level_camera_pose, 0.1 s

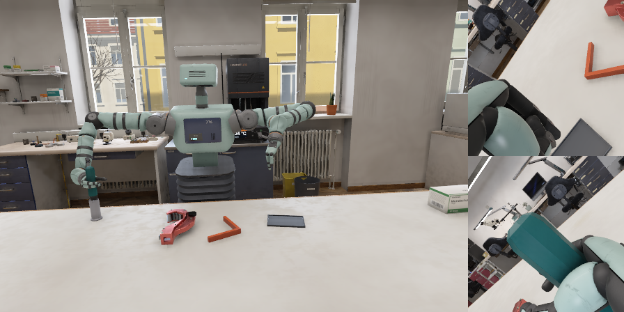R -569 343 1105, 98 -2 -20, -19 10 -98, 28, tips 14 18 104, 18 66 104, 6 53 103. L 144 310 1121, 0 100 0, 29 0 96, 0, tips 17 -37 68, 14 -41 104, 5 -37 62. Base. Camera 515, -1 22 98, 100 3 0
R358586526598498480481510402028t500500500i500500500m500500500 L536577530500600500529500596000t500500500i500500500m500500500 B500500500

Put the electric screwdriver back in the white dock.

R358586526598498480481510402081t500468496i499512501m499520502
